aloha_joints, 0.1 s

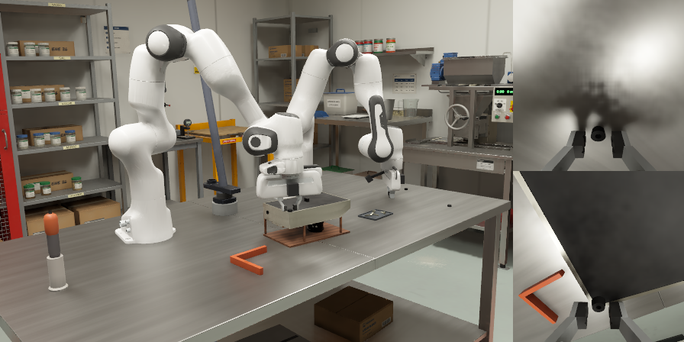R joints 18 10 14 141 -5 29 67, 464 -98 889, 1 1 -100, 50 87 1, 23. L joints -35 20 -5 156 19 4 -12, 333 624 778, 0 0 -100, -71 70 0, 28. Camera 1541 -1150 1297, -75 64 -19, 65 76 -3
[-0.605, 0.355, -0.081, 2.717, 0.326, 0.078, -0.217, 0.35, 0.315, 0.173, 0.251, 2.468, -0.088, 0.503, 1.164, 0.28]

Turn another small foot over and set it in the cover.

[-0.611, 0.361, -0.075, 2.714, 0.329, 0.073, -0.220, 0.00, 0.315, 0.174, 0.251, 2.468, -0.088, 0.503, 1.164, 0.28]
